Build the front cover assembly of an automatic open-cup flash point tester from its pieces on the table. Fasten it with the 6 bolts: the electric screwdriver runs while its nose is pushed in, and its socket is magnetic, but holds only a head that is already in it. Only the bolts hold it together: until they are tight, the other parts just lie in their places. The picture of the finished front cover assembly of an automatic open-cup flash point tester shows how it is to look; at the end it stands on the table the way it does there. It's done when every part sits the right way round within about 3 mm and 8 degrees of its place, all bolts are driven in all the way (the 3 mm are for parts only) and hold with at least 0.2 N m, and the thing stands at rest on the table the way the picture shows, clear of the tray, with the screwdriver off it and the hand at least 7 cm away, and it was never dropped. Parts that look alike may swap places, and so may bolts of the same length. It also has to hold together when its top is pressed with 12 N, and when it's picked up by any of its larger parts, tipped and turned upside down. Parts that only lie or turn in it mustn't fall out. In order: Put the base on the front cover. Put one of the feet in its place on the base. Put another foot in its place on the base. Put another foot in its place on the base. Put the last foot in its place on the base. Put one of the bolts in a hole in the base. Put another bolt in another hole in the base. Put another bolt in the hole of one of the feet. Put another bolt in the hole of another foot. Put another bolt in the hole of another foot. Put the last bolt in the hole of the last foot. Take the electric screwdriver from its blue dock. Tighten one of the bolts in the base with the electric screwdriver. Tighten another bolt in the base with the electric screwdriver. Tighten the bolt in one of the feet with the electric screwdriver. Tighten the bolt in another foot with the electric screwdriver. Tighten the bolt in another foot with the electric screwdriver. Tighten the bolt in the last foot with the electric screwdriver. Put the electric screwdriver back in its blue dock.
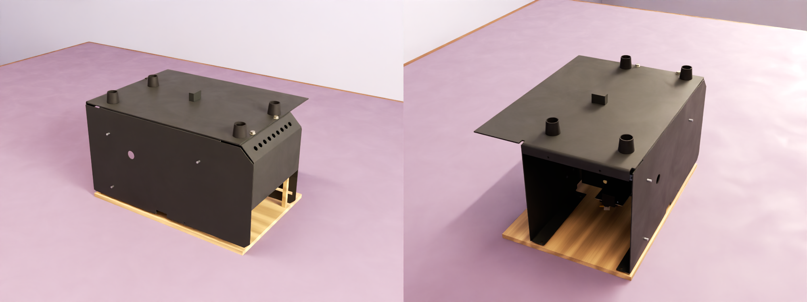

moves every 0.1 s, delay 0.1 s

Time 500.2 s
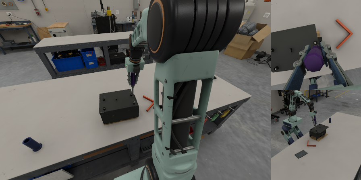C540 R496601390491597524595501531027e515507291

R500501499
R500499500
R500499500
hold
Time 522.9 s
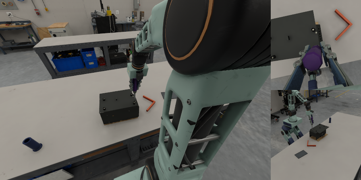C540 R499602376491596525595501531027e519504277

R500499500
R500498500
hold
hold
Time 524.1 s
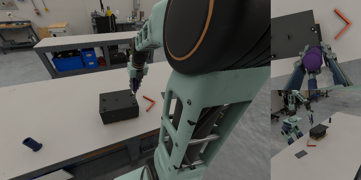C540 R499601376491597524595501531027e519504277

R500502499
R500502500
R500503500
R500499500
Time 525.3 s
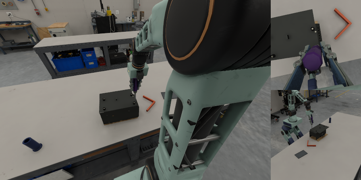C540 R499601376491597524595501531027e519504277

R500504500
R500506499
R500506499
hold
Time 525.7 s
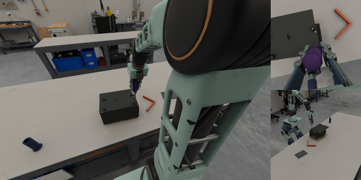C540 R499602376491596525595501531027e519504278

R500505500
hold
hold
hold
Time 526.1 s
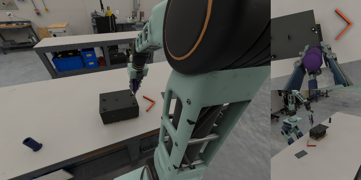C540 R499602376490596525595502531027e519504278

hold
R500505500
R501506500
hold
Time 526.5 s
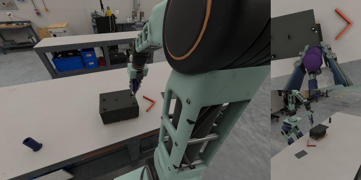C540 R499602376490596525595502531027e519504278

R501505498
hold
hold
hold
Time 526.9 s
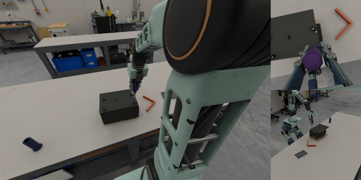C540 R499602376490596525595501531027e519504278

R500506498
hold
R501505500
hold
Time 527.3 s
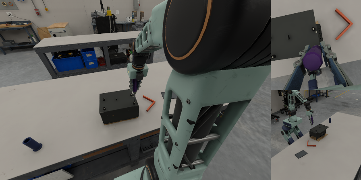C540 R499602376490596526595502531027e519504278

hold
hold
R501506500
hold
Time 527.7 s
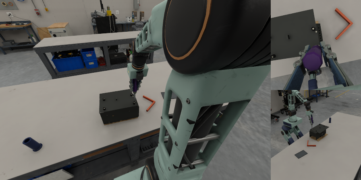C540 R499602376490596525595502531027e519504278

hold
R500505499
hold
hold
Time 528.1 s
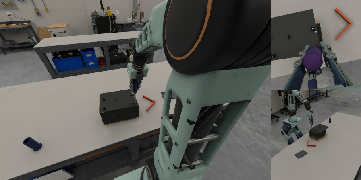C540 R499602376490596525595502531027e519504278

hold
R500506499
hold
hold
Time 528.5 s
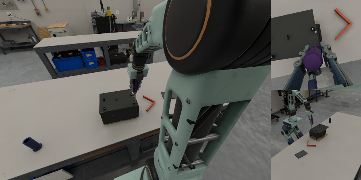C540 R499603376490596525595501531027e519504278

hold
hold
R501505499
hold
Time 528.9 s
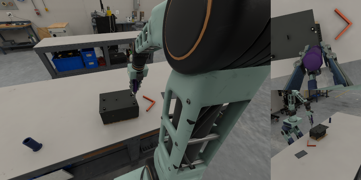C540 R499603376490596525595501531027e519504278

hold
R500505499
R500506499
hold
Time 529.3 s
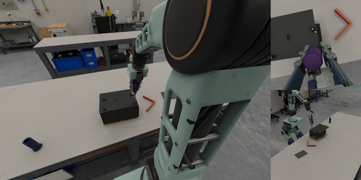C540 R499603376490596525595501531027e519504278

hold
hold
hold
hold
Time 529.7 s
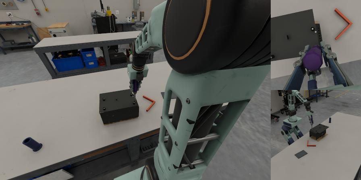C540 R499603376490596525595501531027e519504278

hold
hold
hold
hold
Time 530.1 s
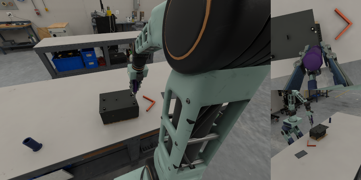C540 R499603376490596525595501531027e519504278

hold
hold
R501505499
hold
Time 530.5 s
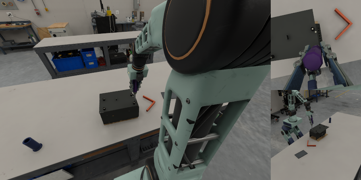C540 R499604376490596525595501531027e519504278

hold
R500505499
hold
hold
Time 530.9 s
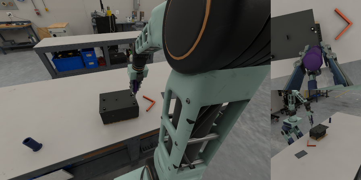C540 R499604376490596525595501531027e519504278

R501505499
hold
R501505500
hold
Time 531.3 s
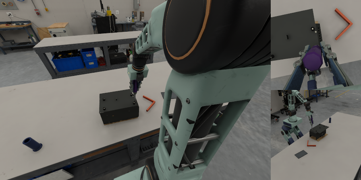C540 R499604376490596525595501532027e519504278

R500506499
hold
R501505499
hold
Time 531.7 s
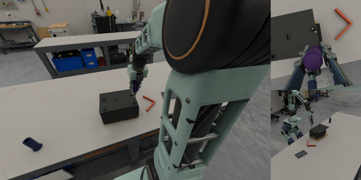C540 R499604376490596525595501531027e519504278

hold
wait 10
R500504500
R500499500
R501493500
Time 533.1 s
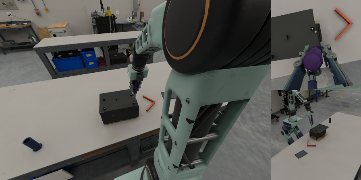C540 R499604376490596525595501531027e519504278

R501487499
R500479499
R498477498
R497482496
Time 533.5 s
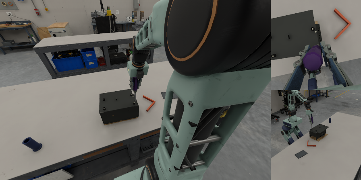C540 R499599376491597524595501531027e519503276

R494493493501500499500
R493504492
R495509496
R499508498
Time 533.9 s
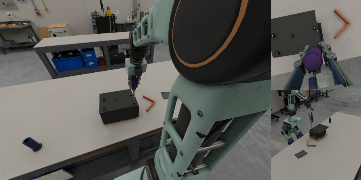C540 R497595373492596525595500531027e520503273

R500504500
hold
hold
hold
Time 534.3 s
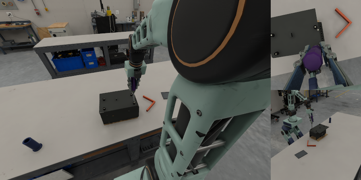C540 R497598373492596525595500531027e519503274

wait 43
R500500498
R501501496
R501502496
R501503498
R501503499
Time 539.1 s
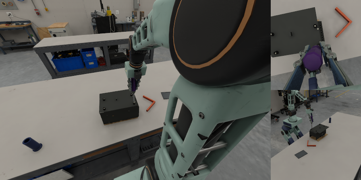C540 R497599372492596525595500531027e520503273

R501503499
R500502500
R500502500
R500502500
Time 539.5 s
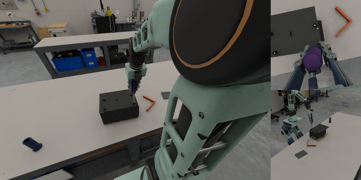C540 R497600371492596525595500531027e519503273

R500499500
hold
hold
hold
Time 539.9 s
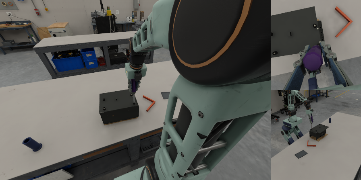C540 R497600372492596525595500531027e519503273

hold
hold
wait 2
R500501500
R500503500
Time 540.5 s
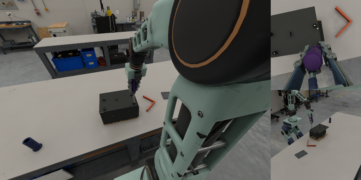C540 R497600372492596525595500531027e519503273

R500505499
R500506499
hold
hold
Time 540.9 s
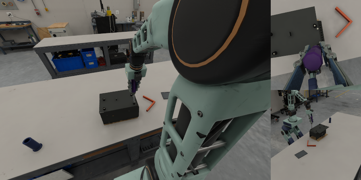C540 R497601372492596526595500531027e519503273

R500504500
R500504500
hold
R500504500
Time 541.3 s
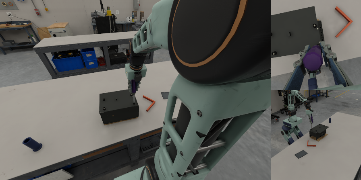C540 R497601372492596525595500531027e519503274

R500505500
hold
hold
R500504499
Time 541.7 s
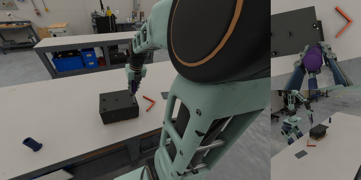C540 R497601372492596525595500531027e519503274

R500505499
hold
hold
hold
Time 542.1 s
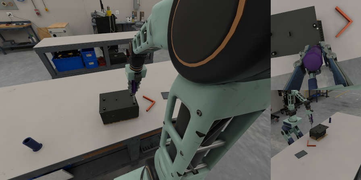C540 R497602372492596525595500531027e519503274

hold
hold
hold
hold
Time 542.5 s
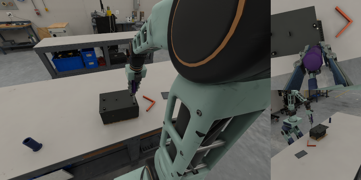C540 R497602372492596525595500531027e519503274

hold
R500505500
hold
hold
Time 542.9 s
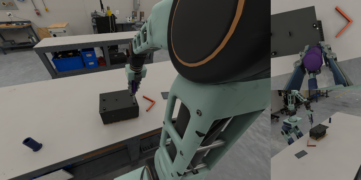C540 R497602372492596525595500531027e519503274

hold
R500505500
hold
R500505499
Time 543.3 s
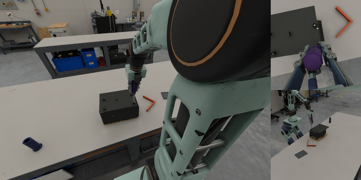C540 R497602372492596525595500531027e519503274

hold
R500505500
R500505500
hold
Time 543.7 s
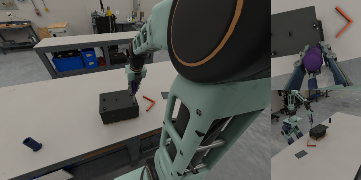C540 R497602372492596525595500531027e519503274

hold
R500505500
hold
hold
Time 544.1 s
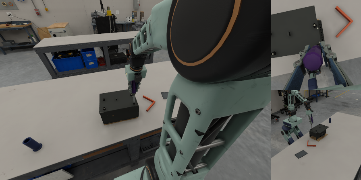C540 R497602372492596525595500531027e519503274

R500505499
hold
hold
R500505500
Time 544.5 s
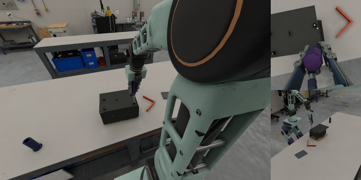C540 R497603372491596526595500532027e519503274

hold
hold
hold
R500506500
hold
R500505500
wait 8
R500504500
R500498499
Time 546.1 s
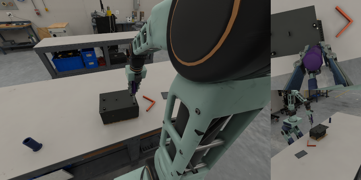C540 R497603372492596525595500531027e519503274

R501490499
R500482499
R499475502
R496482514
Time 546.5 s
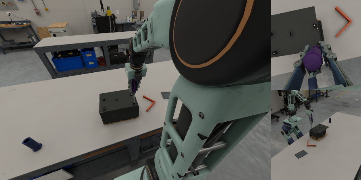C540 R497598371492596525595500531027e520503272

R494491529
R491497539
R490499541501500501500
R490503535
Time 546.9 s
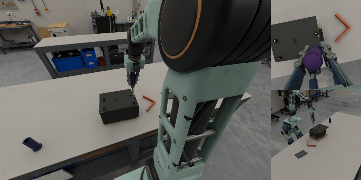C540 R495593382492597524595500531027e517504282

R493507526
R496509514
R498509505
R499505500
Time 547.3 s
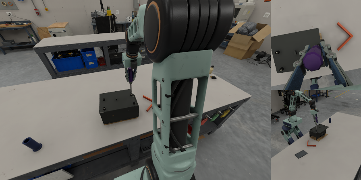C540 R492596394491596525595501531027e514507293

hold
hold
hold
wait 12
R502501499
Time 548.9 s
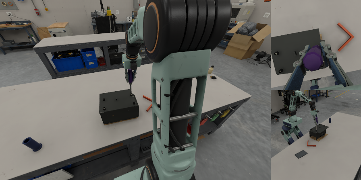C540 R492598394491596525595501531027e514507293

R503502497
R502502497
R500502497
R500502498
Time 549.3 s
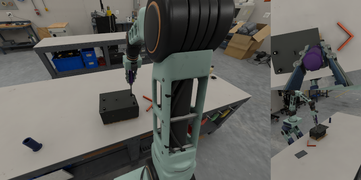C540 R492599393491596525595501531027e515507293

R500502499
R500502500
R500502500
R500502500
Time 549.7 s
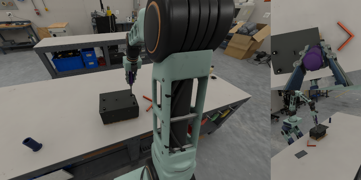C540 R492600393491596525595501531027e514507293

R500499500
hold
hold
hold
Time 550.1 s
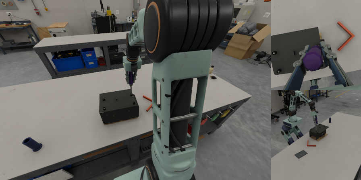C540 R492600393491596525595501531027e514507293

hold
hold
hold
hold
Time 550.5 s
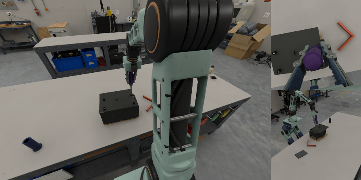C540 R492600393491596525595501531027e514507293

R500500499
R500503499
R500505499
R500508500
